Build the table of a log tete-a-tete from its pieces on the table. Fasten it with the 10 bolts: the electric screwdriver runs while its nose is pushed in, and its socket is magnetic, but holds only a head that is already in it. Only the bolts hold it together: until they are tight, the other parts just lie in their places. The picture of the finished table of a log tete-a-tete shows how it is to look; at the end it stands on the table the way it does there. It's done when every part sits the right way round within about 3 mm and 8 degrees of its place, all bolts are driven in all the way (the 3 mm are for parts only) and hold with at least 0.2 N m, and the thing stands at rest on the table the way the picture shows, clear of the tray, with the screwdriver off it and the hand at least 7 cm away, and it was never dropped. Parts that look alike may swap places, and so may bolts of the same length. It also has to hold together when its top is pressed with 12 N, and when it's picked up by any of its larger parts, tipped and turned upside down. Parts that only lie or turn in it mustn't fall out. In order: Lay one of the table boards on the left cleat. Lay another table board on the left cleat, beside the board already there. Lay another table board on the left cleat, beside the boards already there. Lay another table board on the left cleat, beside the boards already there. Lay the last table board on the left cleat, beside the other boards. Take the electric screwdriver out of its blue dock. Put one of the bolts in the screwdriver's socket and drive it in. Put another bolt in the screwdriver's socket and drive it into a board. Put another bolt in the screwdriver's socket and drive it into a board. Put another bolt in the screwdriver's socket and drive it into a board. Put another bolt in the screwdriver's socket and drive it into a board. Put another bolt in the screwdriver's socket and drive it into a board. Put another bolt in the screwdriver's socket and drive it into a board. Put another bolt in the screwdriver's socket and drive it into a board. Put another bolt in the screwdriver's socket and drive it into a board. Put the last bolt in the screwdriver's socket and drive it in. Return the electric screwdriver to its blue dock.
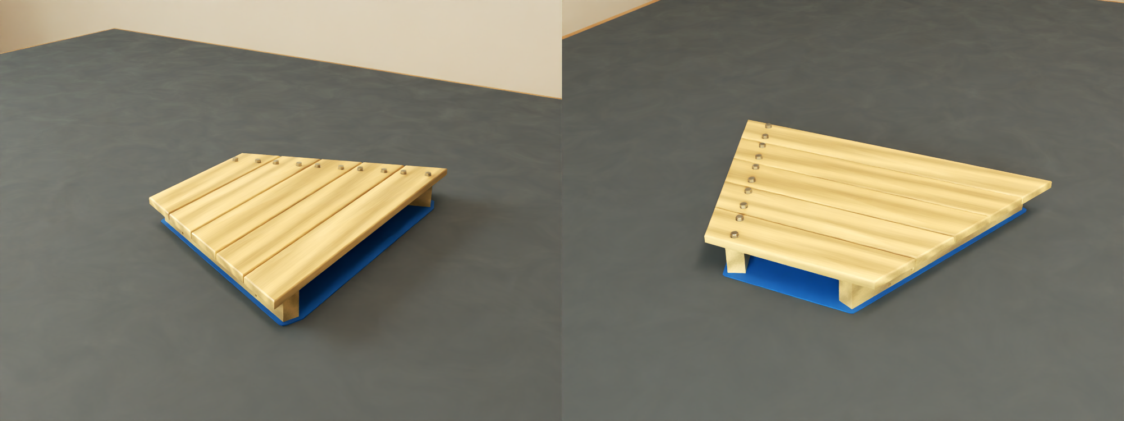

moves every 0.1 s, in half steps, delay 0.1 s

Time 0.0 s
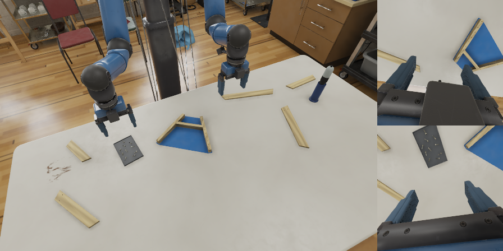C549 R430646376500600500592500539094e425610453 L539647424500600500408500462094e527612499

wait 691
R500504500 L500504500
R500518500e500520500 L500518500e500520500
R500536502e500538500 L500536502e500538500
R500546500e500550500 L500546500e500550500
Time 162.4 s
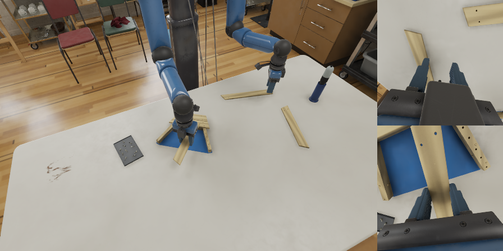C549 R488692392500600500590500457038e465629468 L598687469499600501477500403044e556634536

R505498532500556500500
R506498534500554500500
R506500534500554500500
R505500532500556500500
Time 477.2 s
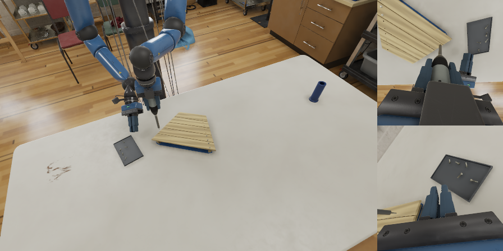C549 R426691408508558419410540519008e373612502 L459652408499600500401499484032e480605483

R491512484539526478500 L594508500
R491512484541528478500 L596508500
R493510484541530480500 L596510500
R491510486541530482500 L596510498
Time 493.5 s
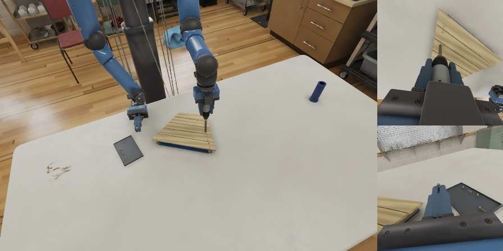C549 R431688408512509401401500488002e385616488 L511662408500600500401500484033e498608487

L448468502
L426474503
L412478504
L406482500
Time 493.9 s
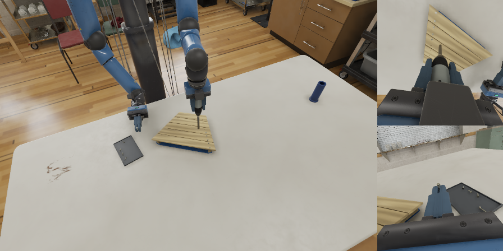C549 R431688408512509401401500488002e385616488 L500656409500600500401500484033e495608488

L404484498
L406484498
L408484498
L408482498
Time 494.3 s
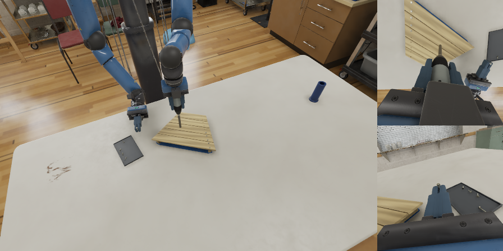C549 R431688408512509401401500488002e385616488 L479653408500600500401500484033e488608486

L408480498
L406478500
L406480502
L408482502
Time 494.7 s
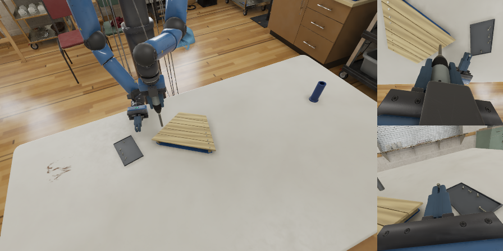C549 R431688408512509401401500488002e385616488 L458649408500600501401500484033e480605483

L414486502
L424488500
L438494499
L456500500
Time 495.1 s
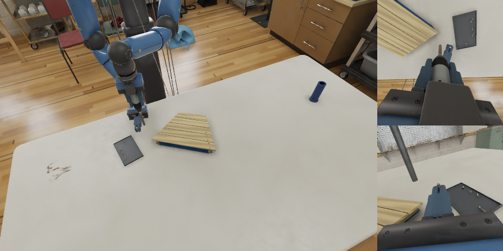C549 R431688408512509401401500488002e385616488 L439646408500600501401500484033e471601479

L472502501
L484502501
L492500500
hold
